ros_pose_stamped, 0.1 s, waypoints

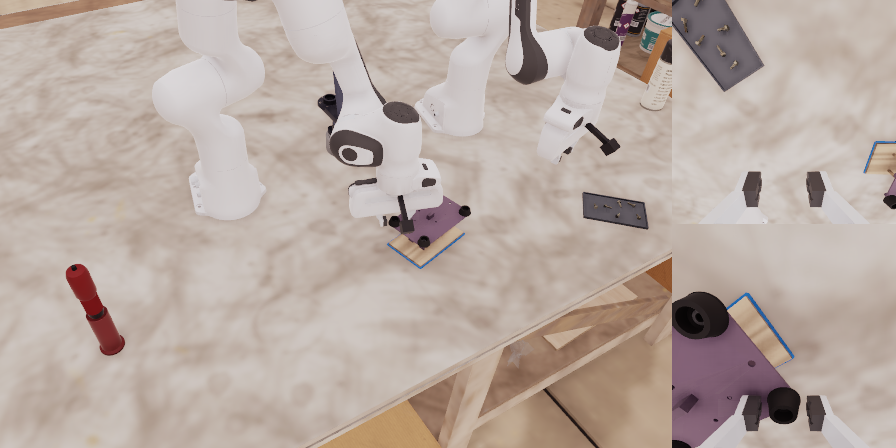R 385 -87 844, 1 3 -100, -34 -94 -3, 38. L 460 313 930, 0 1 -100, 26 -97 -1, 38. Camera 1107 -635 1705, -63 34 -70, 48 88 0
right_pose: {position: {x: 0.3846, y: -0.0871, z: 0.8436}, orientation: {x: -0.985, y: 0.170, z: -0.002, w: 0.017}}
right_gripper: {position: 0.0375}
left_pose: {position: {x: 0.4600, y: 0.3133, z: 0.9302}, orientation: {x: -0.992, y: -0.129, z: -0.002, w: 0.005}}
left_gripper: {position: 0.0375}

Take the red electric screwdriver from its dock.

right_pose: {position: {x: 0.3847, y: -0.0862, z: 0.8430}, orientation: {x: -0.985, y: 0.171, z: -0.002, w: 0.015}}
left_pose: {position: {x: 0.4600, y: 0.3133, z: 0.9302}, orientation: {x: -0.992, y: -0.129, z: -0.005, w: 0.008}}
left_gripper: {position: 0.0405}
